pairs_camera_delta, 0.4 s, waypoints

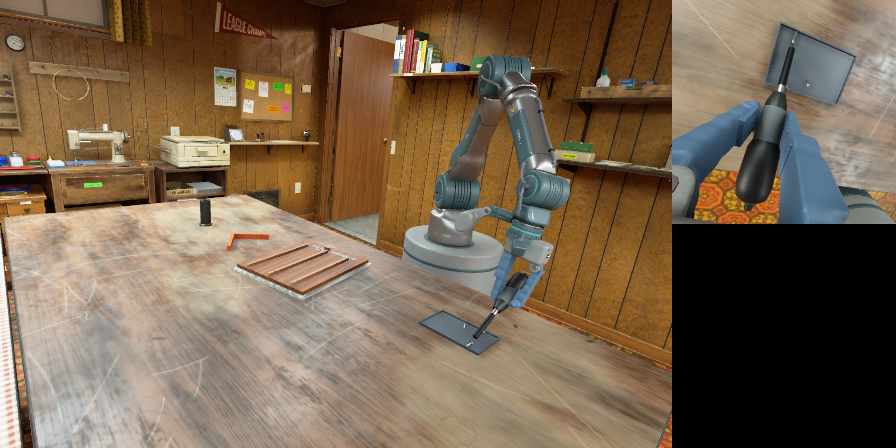R 369 161 859, -25 93 26, -66 -36 66, 30. Base. Camera 1213, 7 -96 -28

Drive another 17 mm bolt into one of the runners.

position x=-3 y=+0 z=-3 rotation rx=-0.1 ry=+0.1 rz=+0.0 grip=-9
